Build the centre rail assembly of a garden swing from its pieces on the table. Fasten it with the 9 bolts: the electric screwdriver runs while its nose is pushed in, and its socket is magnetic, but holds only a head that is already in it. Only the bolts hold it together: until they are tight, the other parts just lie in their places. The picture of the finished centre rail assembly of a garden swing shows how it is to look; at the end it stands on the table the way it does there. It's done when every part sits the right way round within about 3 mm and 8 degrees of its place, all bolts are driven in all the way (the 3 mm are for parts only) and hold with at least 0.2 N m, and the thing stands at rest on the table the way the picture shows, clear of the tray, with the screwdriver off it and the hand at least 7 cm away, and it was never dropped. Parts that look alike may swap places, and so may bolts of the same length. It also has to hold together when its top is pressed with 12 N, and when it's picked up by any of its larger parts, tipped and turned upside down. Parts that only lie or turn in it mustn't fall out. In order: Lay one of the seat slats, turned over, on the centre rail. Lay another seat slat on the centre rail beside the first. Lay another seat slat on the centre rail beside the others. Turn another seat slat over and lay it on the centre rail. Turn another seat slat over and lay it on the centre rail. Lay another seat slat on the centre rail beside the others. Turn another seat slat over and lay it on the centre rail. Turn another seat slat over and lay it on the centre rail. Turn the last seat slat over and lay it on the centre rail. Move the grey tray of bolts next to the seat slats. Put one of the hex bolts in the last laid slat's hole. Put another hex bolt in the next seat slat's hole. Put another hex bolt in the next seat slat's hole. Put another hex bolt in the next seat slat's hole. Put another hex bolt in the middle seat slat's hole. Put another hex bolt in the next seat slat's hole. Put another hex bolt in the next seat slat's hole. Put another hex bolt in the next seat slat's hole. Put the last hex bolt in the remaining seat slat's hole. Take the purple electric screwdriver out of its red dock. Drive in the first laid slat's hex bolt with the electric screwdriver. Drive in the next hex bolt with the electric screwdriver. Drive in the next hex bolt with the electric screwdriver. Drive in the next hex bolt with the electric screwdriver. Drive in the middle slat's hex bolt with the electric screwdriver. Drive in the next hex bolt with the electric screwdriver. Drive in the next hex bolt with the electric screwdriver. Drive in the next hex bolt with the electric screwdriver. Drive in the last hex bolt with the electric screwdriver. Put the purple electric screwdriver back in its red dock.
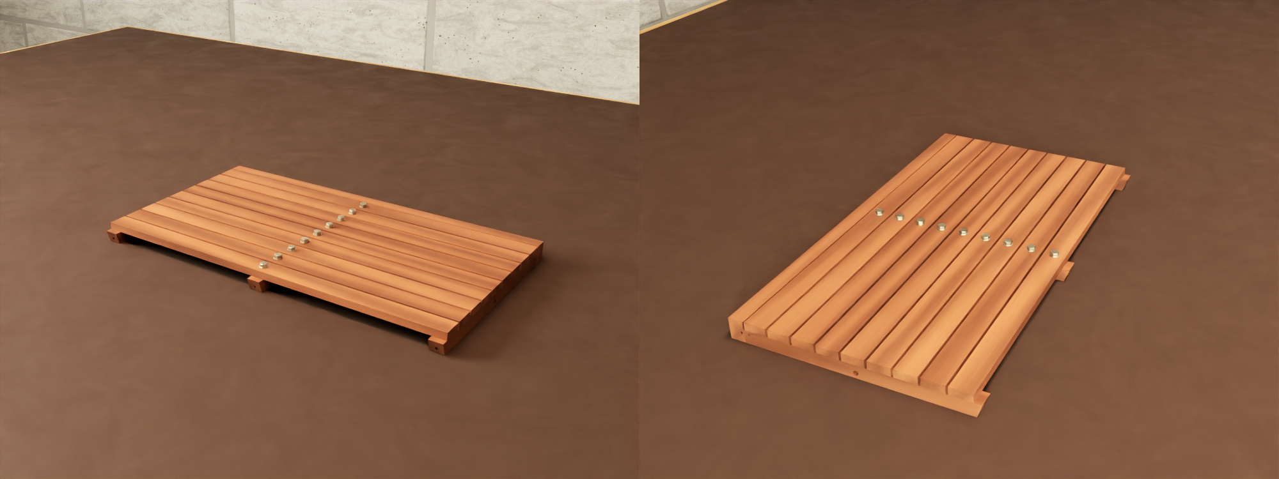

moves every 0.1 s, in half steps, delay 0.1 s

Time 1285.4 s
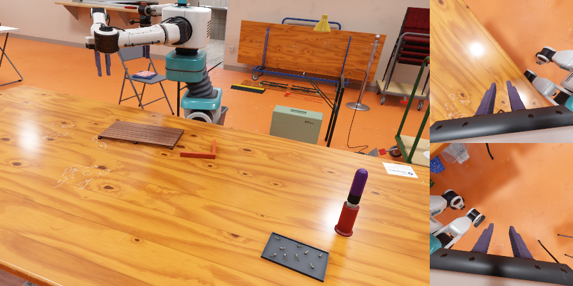C526 R398603744502600499453502588044e448533797 L373603622498600499580503560030e401550552

R488500489500496500500 L505500485 B500500449
R488500489500496500500 L505500485500496500500 B500500455
R486500489500496500500 L506500483500494500500 B500500461
R484500487500494500500 L504500480500494500500 B500500467
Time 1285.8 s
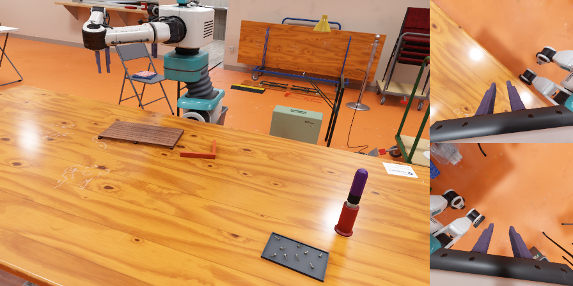C526 R409603753502600499465502594044e467532799 L369603635498600499586502550030e387550562

R482500486500494500500e475484493 L504500480500496500500 B500500473
R482500488500496500500 L504500478500496500500 B500500479
R482498488500494500500 L504500478500494500500 B500500486
R482500488500494500500 L504500478500494500500 B500500493
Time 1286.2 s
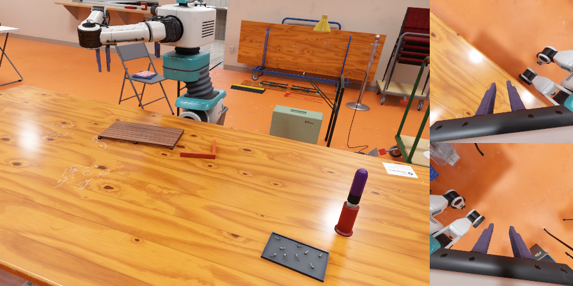C526 R412603756502600498468502595044e474529799 L368603639498600499588502547030e381550567

R482500488500494500500 L504500478500494500500
R484500489 L506500481500494500500
R489500492500498500500 L505500487
R495500495500498500500 L501500494
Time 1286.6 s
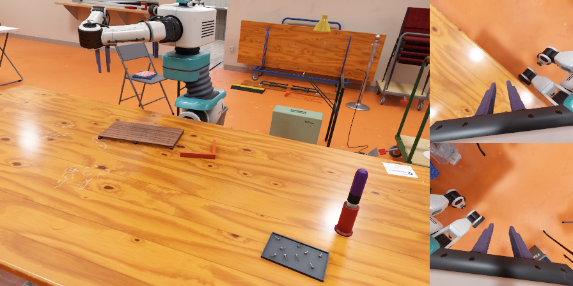C526 R409603754502600499465502594044e470528797 L368603635497600499586503550030e383549563

hold
hold
R500500500 L500500498
hold
hold
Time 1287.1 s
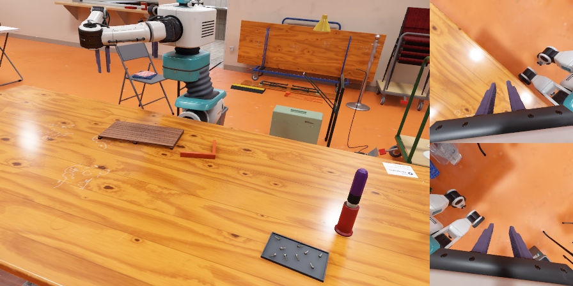C526 R409603753502600499465502593044e469527797 L369603635497600499587503550030e383549563

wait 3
B497500500
B491500500
B484500500
B476500500
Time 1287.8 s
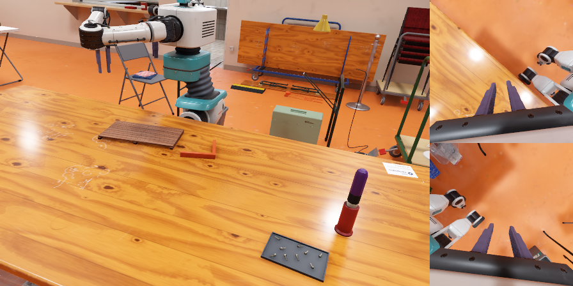C526 R410603753503600499465502593044e470527797 L370603634498600499587502550030e385549562

B468500500
B461500500
B455500500
B449500500
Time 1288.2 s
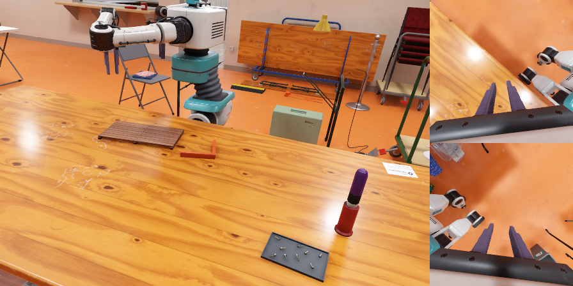C526 R423603748503600499465502593044e483527792 L383603630498600499587502550030e397549557

B444500500
B440500499
B437500499
B434500500
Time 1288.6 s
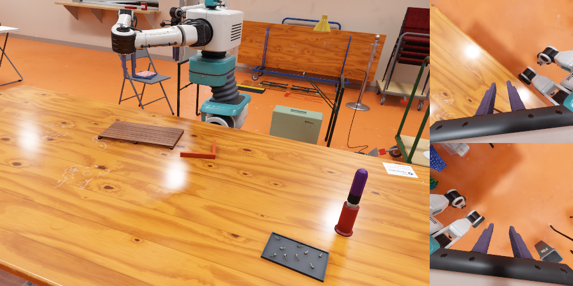C526 R446603740503600499465502594044e507527784 L406603622498600499587502550030e421549549

B432500500
B431500500
B431500500
B432500500
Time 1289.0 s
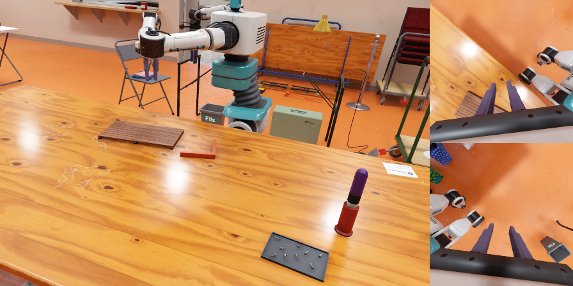C526 R475603730502600499465502594044e535527774 L435603611497600499587503550030e449549539

B433500500
B436500500
B440500500
B444500499
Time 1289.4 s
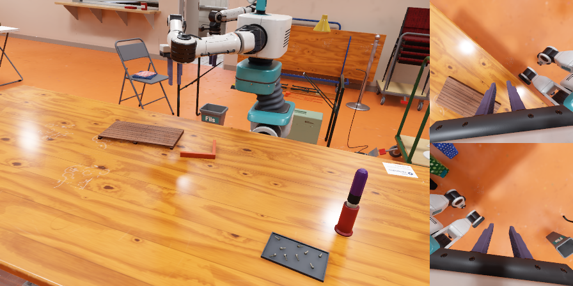C526 R503603720502600499465502594044e564527764 L463603601497600499587503550030e478549529

B448500499
B454500500
B460500500
B467500500
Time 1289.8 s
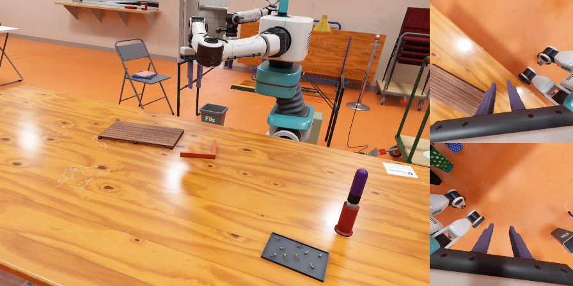C526 R526603712502600499465502594044e586527756 L485603594497600499587503550030e499549521

B474500500
B482500500
B489500500
B496500502
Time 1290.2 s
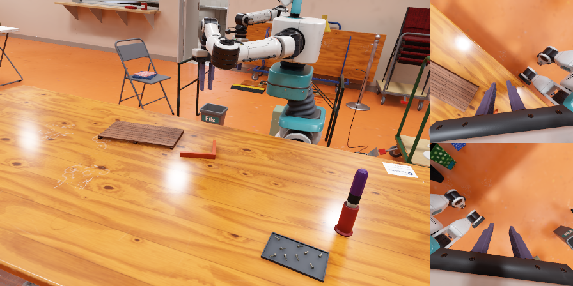C526 R537603708502600499465502594044e597527752 L497603590497600499587503550030e511549517

R495500497 L499500496 B500500508
R486500491500496500500 L503500486500496500500 B501500519
R477500483500492500500 L508502473500492500500 B500500532
R472500476500490500500 L512500464500490500500 B500500544
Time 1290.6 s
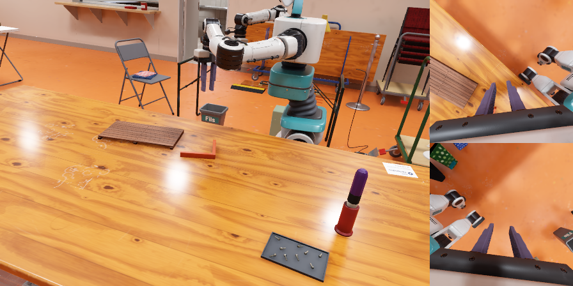C526 R534603705502600499461502592044e593527751 L498603585497600499585503553030e515549513

R473500472500490500500 L514500462500490500500 B500500553
R475500474500492500500 L513500466500492500500 B499500561
R480500477500492500500 L514500470500492500500 B499500567
R486498479500492500500 L513500476500492500500 B500500572
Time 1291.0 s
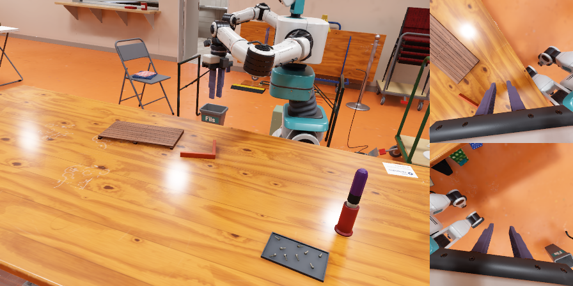C526 R515603686503600499441502581044e564526743 L508603561497600499570503571030e541548494

R490500481 L511500484 B500500574
R492500488500498502500 L508500489500498498500 B500500574
R497498495500498502500 B500500573
R500500502 L500500502 B500500569
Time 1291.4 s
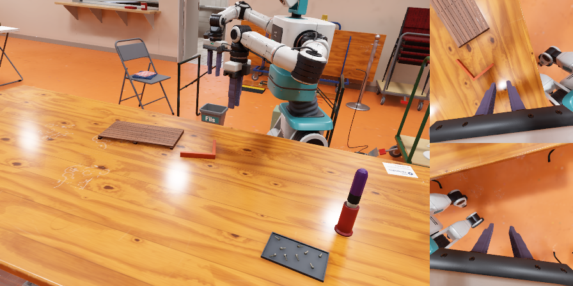C526 R500603660503600500422502562044e533525726 L527603537498600498549502587030e575548481

R502500509500502500500 L492500507 B500500563
R505500515500504500500 L488500510500504500500 B500500555
R506500522500506500500 L481500514500506500500 B500500545
R506500530500508500500 L476500517498508500500 B500500534
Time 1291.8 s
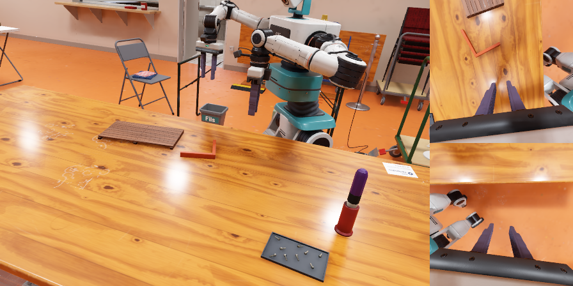C526 R494603639503600501411502546044e513525711 L543603524498600498532502595030e601548478

R507500534500508500500 L471500521498508500500 B500500523
R506500538500510500500 L469500522500510500500 B500500511
R506502538500510500500 L469500522500510500500
R508502532500508500500 L474500519500508500500
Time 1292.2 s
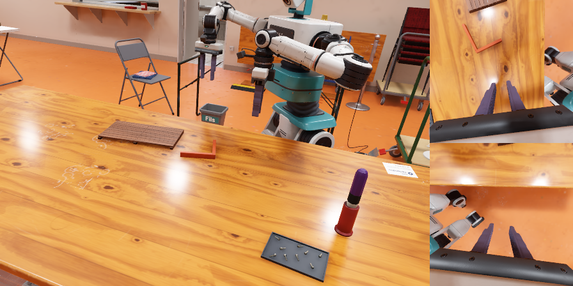C526 R494602638503600501411502545044e510527711 L544603524499600498531502595030e603549479

R506500522500506500500 L483500513500506500500
L493500505
R502500502
hold
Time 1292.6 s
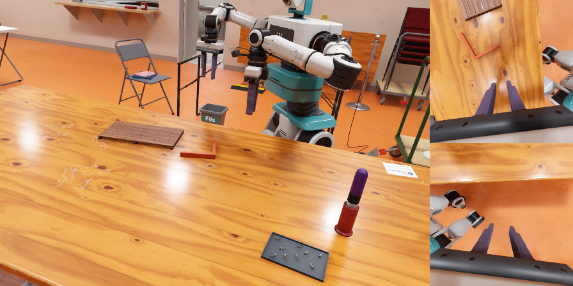C526 R495603643503600500413502550044e513528716 L540603526499600498535502594030e597550480

L498500502
hold
L500500500
L500500500
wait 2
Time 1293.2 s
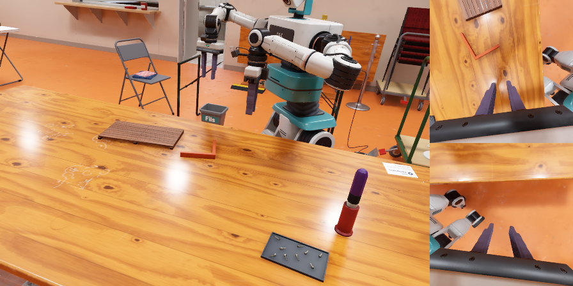C526 R495603643503600501413502550044e513528716 L539603527499600498535502594030e596550480

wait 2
L498502489500498500503
L495506466498492502500
L491512443495484503495
L489516424493478503500
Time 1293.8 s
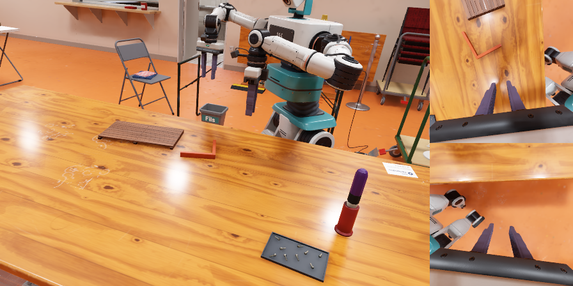C526 R495603643503600501413502550044e513528716 L539604525499600498534503594030e598550480

L488516412493476505488
L485516407493476505500
L483516405492476507484
L482516402492474507500
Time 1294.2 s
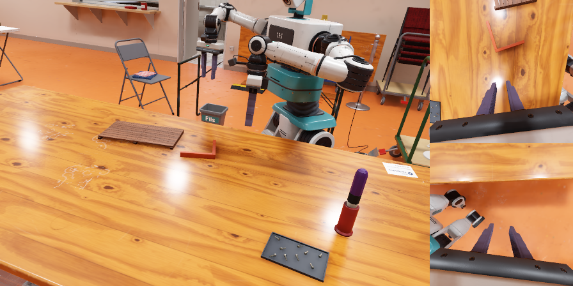C526 R495603643503600501413502550044e513528716 L536607507497600493517508598027e605550479

L482514400492474507497
L482514400492474507500
L485514403492474509500
L491514406492472511500
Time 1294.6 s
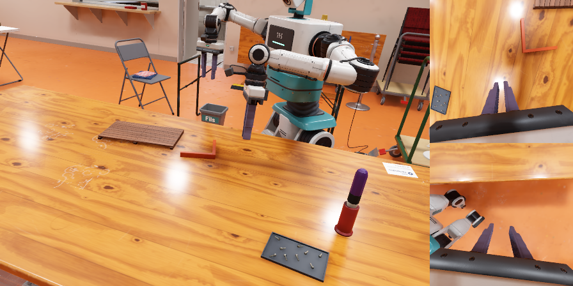C526 R495603643503600501413502550044e513528716 L532611482494599486495513599014e609551478

L495516405492470511500
L500522404492468511500
L501526406491468512503
L501524406491468512500
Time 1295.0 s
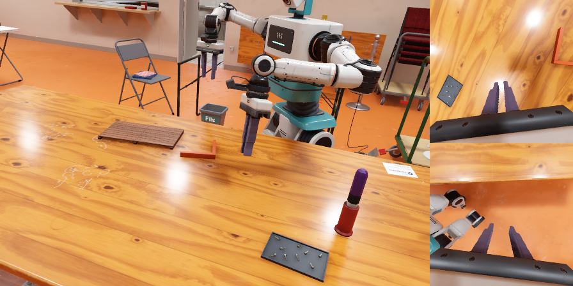C526 R495603643503600501413502550044e513528716 L530615461491598480471517594014e611552478

L503522407491468512500e504498499
L507522409493468515500
L512522413493468515496
L519522420493468515500
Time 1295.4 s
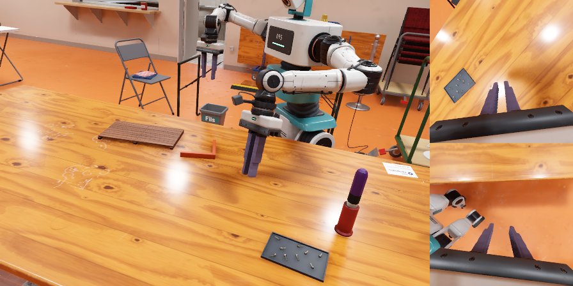C526 R495603643503600501413502550044e514529716 L531621440488595472447518583017e612552478

L521522427495468515500
L524520432494468517505
L527522438494470517515
L529522441494470517500
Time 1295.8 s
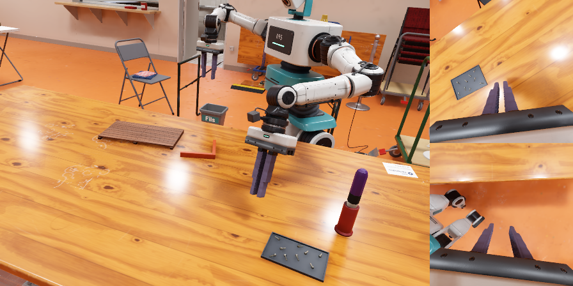C526 R495603643503600501413502550044e514529716 L536625423485592465426514566012e614554478

L528520443494470517500
L525518450497474516500
L519514459498482512485
L514510472498488508500
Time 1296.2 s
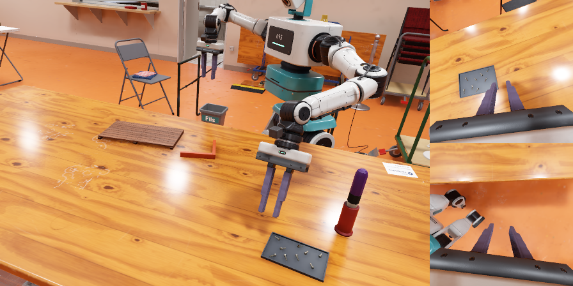C526 R495603643503600501413502550044e514529716 L542630410483589458413505548027e617555478

L509506486499492504500
L504502493498496502500
hold
hold
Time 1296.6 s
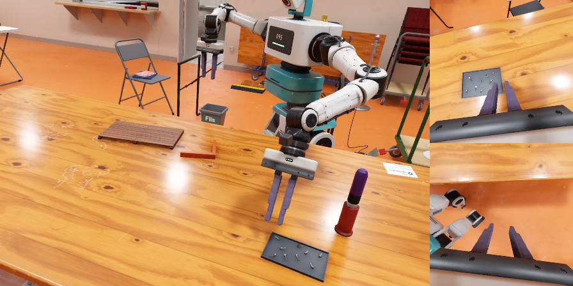C526 R495603643503600501413502550044e514529716 L544632406482588456409502542012e617555479

hold
hold
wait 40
L500508500500500500503
L500530500
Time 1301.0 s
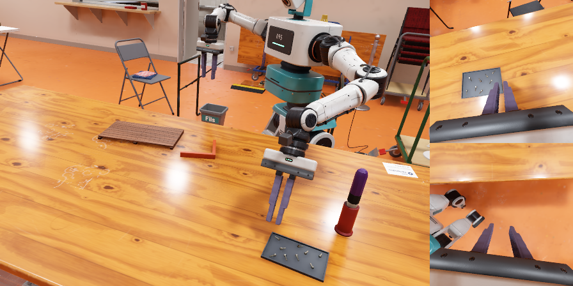C526 R495603643503600501413502550044e514529716 L544632406482588456409502542012e617555479

L498546500
L500546500
L502532500500500500503
L500520500500500500496
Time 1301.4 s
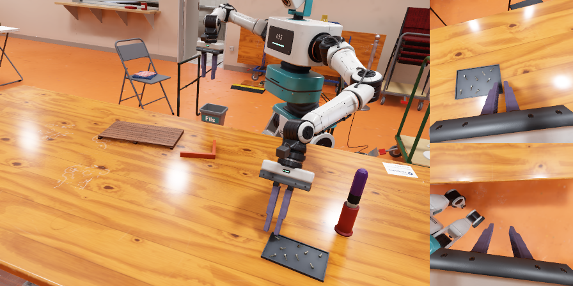C526 R495603643503600501413502550044e514529716 L544641406482588456409503542015e615558479

L500512500
L502508500
L502508500
hold
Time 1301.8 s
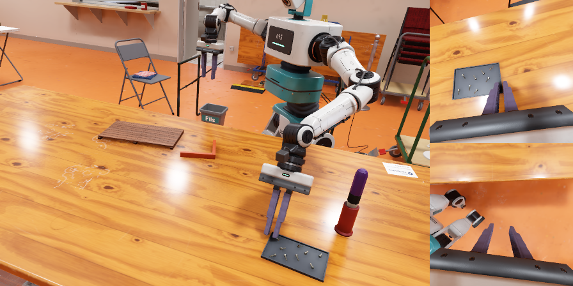C526 R495603644503600501413502550044e514529716 L544642406482588456409502542011e615559479

hold
hold
hold
hold
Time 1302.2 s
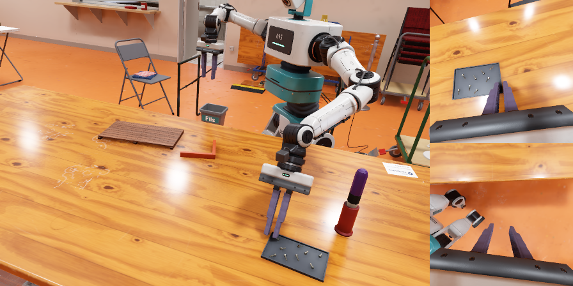C526 R495603644503600501413502550044e514529716 L544643406482588456409502542011e615559479

hold
hold
hold
hold
hold
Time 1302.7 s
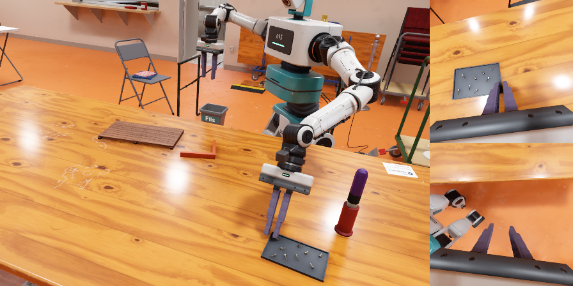C526 R495603644503600501413502550044e514529716 L544643406482588456409502542011e615559479

hold
L500504500
L500502500
L500500500500502500489
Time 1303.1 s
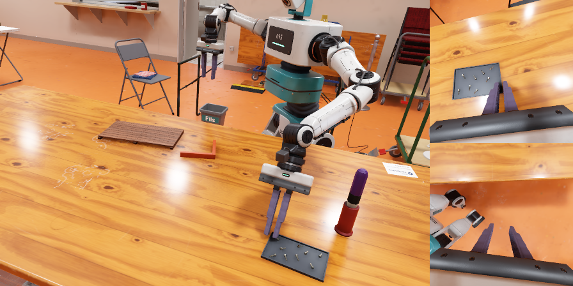C526 R495603644503600501413502550044e514529716 L544642406482588456409503542011e615559479

hold
hold
hold
hold
